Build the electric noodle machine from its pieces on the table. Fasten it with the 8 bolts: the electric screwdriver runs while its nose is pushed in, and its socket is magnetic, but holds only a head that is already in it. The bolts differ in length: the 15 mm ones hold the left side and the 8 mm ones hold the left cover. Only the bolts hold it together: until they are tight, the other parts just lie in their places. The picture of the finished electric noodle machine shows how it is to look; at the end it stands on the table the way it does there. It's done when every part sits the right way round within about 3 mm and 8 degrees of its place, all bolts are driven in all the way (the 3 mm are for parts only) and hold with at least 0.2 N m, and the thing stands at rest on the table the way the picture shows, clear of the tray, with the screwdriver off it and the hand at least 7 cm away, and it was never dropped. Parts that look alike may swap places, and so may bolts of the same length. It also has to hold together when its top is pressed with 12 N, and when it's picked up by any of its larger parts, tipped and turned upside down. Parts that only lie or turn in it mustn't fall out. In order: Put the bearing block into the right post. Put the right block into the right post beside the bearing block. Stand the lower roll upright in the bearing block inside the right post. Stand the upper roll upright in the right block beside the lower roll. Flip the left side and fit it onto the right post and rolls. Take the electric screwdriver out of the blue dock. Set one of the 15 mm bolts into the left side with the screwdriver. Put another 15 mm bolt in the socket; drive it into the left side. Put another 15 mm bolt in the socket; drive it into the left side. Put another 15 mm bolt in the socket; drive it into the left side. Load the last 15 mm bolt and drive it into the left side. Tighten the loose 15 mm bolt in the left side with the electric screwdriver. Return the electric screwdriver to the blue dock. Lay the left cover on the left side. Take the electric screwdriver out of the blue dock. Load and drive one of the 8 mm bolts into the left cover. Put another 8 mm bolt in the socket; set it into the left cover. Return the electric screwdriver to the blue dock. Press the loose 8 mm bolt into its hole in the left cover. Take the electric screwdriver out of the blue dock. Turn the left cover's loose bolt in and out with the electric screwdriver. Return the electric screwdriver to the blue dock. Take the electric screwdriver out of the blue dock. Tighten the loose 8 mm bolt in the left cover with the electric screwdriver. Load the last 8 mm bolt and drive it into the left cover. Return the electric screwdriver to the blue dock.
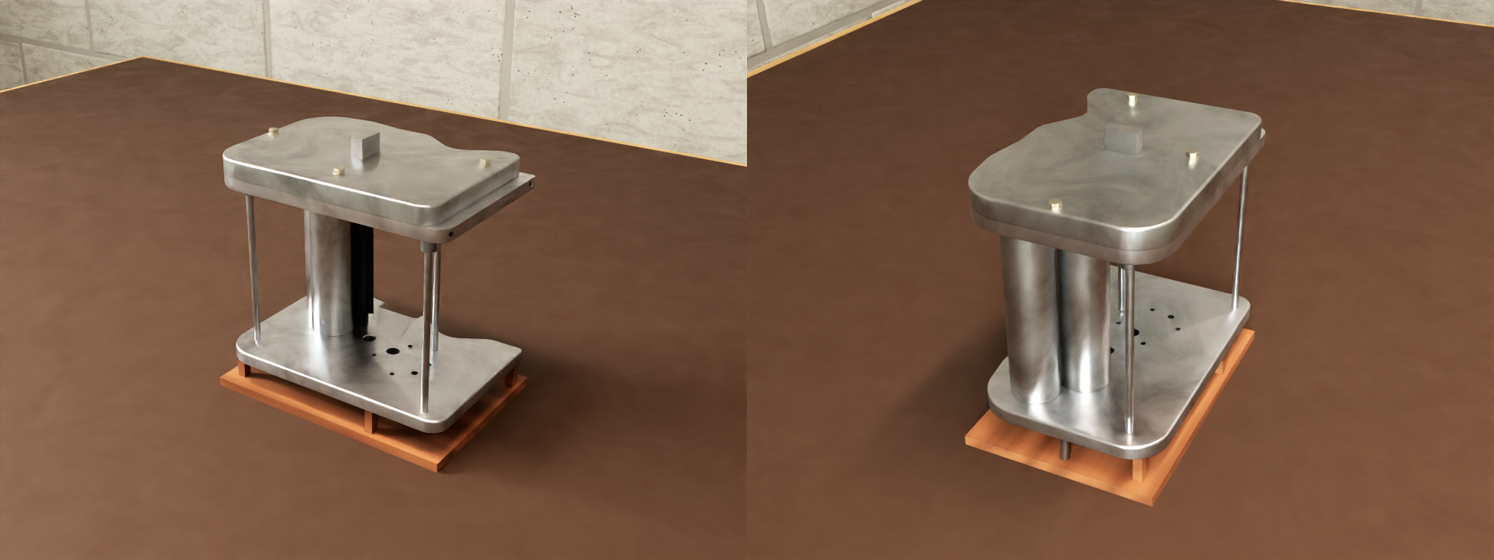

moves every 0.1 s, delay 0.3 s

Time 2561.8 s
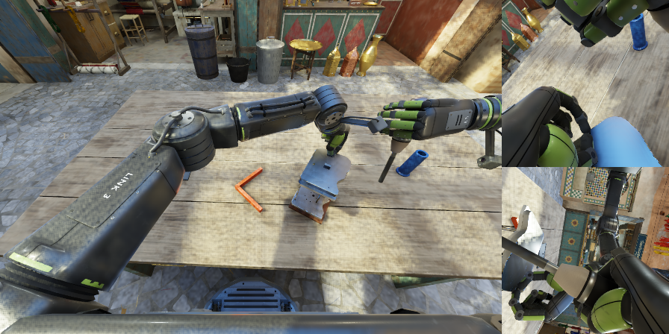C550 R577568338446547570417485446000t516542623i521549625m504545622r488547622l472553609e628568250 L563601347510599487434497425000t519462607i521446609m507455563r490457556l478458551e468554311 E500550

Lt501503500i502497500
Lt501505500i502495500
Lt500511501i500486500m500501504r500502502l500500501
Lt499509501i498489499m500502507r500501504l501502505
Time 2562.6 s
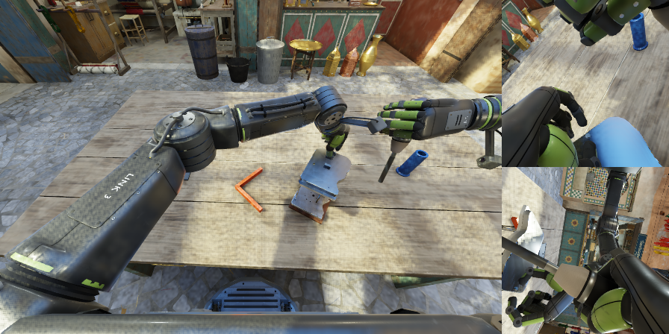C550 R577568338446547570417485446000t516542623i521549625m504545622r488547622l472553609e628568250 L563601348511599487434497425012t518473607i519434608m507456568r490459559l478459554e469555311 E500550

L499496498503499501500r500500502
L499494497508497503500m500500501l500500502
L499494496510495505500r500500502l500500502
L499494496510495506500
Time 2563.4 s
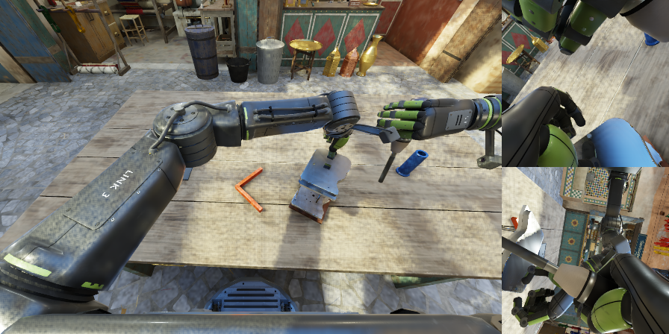C550 R577568338446547570417485446000t516542623i521549625m504545622r488547622l472553609e628568250 L563599347504600503439504421011t518472606i518434608m506457574r490460566l478460559e471550310 E500550

hold
Rl499500500
hold
hold
Rl501500500
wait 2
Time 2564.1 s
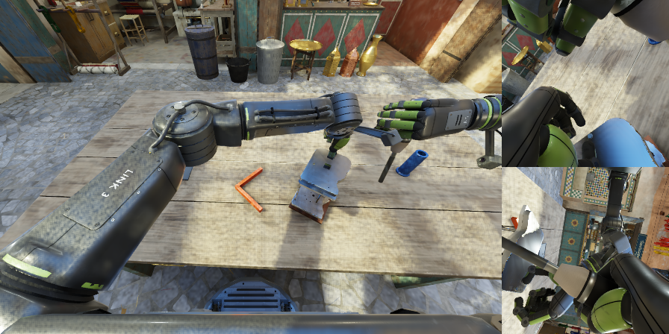C550 R577568338446547570417485447000t516542623i521549625m504545622r488547622l473553609e628568250 L563599347503600503439505421011t518472606i518434608m506457574r490460566l478460559e471550310 E500550

hold
Rl499500500
hold
hold
Rl501500500
Rl501499500
hold
hold
hold
hold
hold
hold
hold
hold
hold
hold
hold
hold
hold
hold
hold
hold
hold
hold
hold
Rl499500500
hold
hold
Rl501499500
hold
hold
hold
hold
hold
hold
hold
hold
hold
hold
hold
hold
hold
hold
hold
hold
hold
hold
hold
hold
hold
hold
hold
hold
hold
hold
hold
hold
hold
hold
Rt508524489
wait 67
Rl501499500
hold
hold
Rl500499500
hold
hold
Rl500499499
hold
hold
L500499499
L502499499
L503499499
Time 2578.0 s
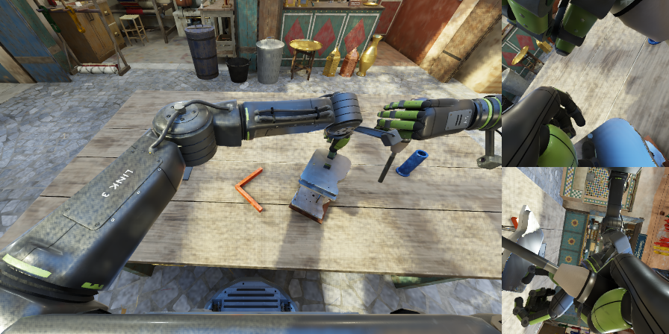C550 R577568338446547570417485446000t515542623i521549625m504545622r488547622l472551609e628568250 L563599347503600503439505421011t518472606i518434608m506457574r490460566l478460559e471550310 E500550

L504499500
L504500500
L502500499
L500501500
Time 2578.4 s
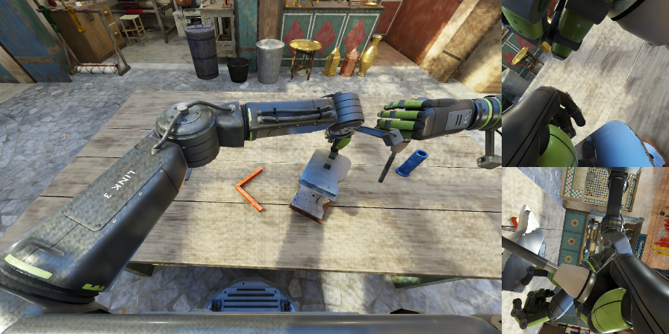C550 R577568338446547570417485446000t515542623i521549625m504545622r488547622l472551608e628568250 L564599348503600503439505421011t518472606i518434608m506457574r490460566l478460559e472550310 E500550

L499502499
Rl501500501 L499502498
L499501498
Rl501500500 L499501499
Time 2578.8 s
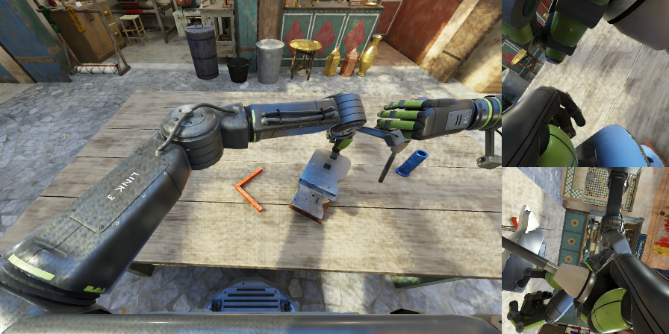C550 R577568338446547570417485447000t515542623i521549625m504545622r488547622l472551608e628568250 L565600348503600503440505420011t518472606i518434608m506457574r490460566l478460559e473551309 E500550

Rl501498499
hold
Rl500499500
hold
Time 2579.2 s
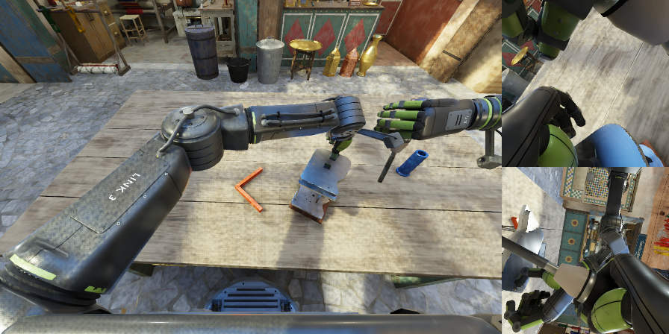C550 R577568338446547570417485446000t515542623i521549625m504545622r488547622l473551609e628568250 L565601348503600503439505421011t518472606i518434608m506457574r490460566l478460559e474551309 E500550

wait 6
Rl501499500 L499500498
Le504497498
Re500500499
Le503500499
hold
R498501499499500500500
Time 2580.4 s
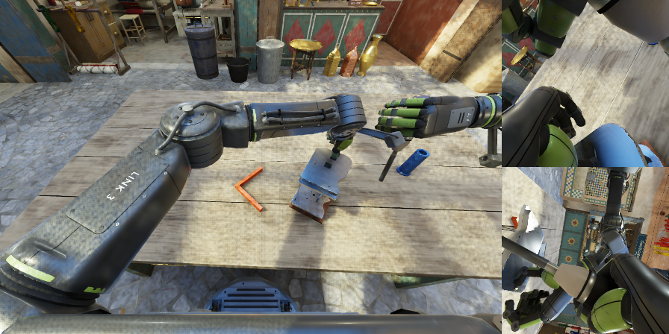C549 R580567337446547570417485446000t515542623i521549625m504545622r488547622l472550609e631567250 L568600347503600503440505421011t518471606i518434608m506457574r490460566l478460559e476549308 E500550

hold
hold
hold
hold
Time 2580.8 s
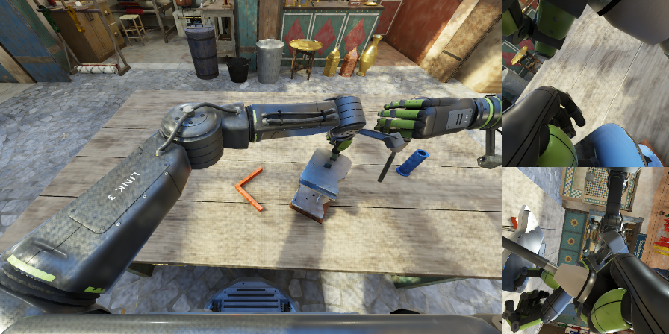C550 R577567338446547570417484447000t515542623i521549625m504545622r488547622l472550609e628568250 L566601348503600503439505421011t518472606i518434608m506457574r490460566l478460559e474550309 E500550

hold
Lt499500501
hold
hold
hold
Rl501499499 Lt500501501
hold
hold
hold
Rl500501500
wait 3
Lt500502500
hold
hold
L499499499500500500500
hold
hold
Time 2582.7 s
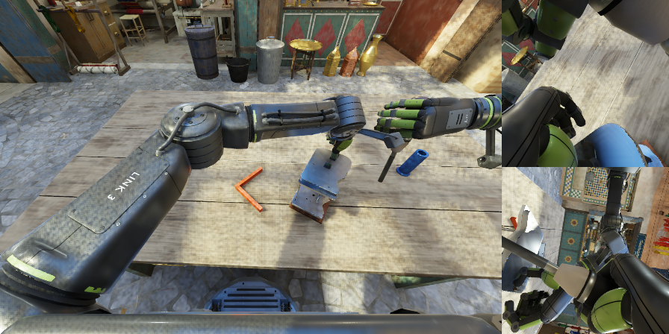C550 R577567338446547570417484447000t515542623i521549625m504545622r488547622l472551609e628568250 L565601348503600503439505421012t517472606i518434608m506457574r490460566l478460559e474550309 E500550

hold
Lt500500501
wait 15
Rt509524489 Lt500499500
hold
hold
hold
hold
hold
hold
Lt501500500
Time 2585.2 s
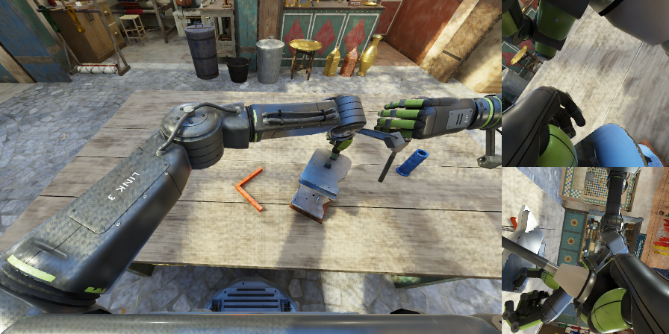C550 R577567338446547570417484447000t516542623i521549625m504545622r488547622l472551609e628568250 L566601348503600503439504421011t518471606i518434608m506457574r490460566l478460559e474550309 E500550

hold
hold
Lt500501500
Rl501500500
L498499499
L498499500
hold
L499499500
hold
hold
Rl499501500 Lt499500501
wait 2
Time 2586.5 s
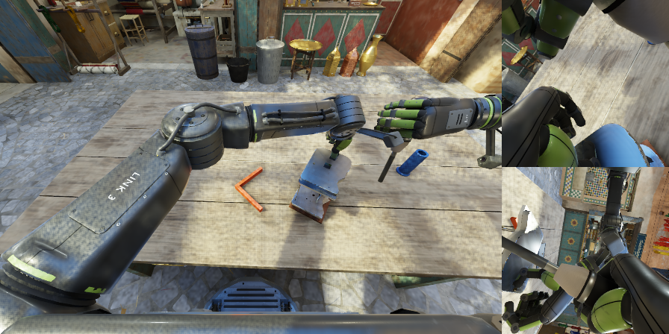C550 R577567338446547570417484447000t516542623i521549625m504545622r488547622l472552609e628568250 L565601348503600503439504421011t518472606i518434608m506457574r490460566l478460559e474550309 E500550

Rl501500500
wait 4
L498500500
hold
hold
L499500500
hold
hold
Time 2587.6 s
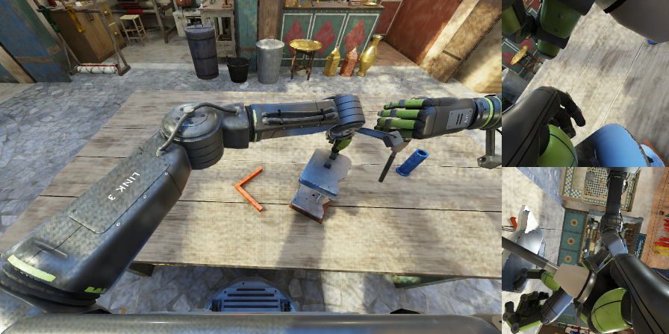C550 R577567338446547570417484447000t516542623i521549625m504545622r488547622l473552609e628568250 L565601349503600503439504421011t517472606i518434608m506457574r490460566l478460559e474550309 E500550

hold
Rl499500500
hold
hold
Rl501499500
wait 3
L499500500
hold
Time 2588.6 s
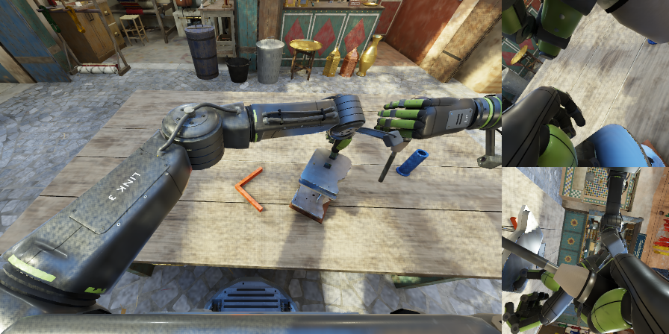C550 R577567338446547570417484447000t516542623i521549625m504545622r488547622l473552609e628568250 L565601349503600503440504420012t517472607i518434608m506457574r490460566l478460559e474550309 E500550

hold
Lt500499500
hold
hold
hold
hold
Lt500499500
hold
hold
hold
L499500500
hold
L499500500t500499500
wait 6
Lt499498499
hold
hold
L499499500
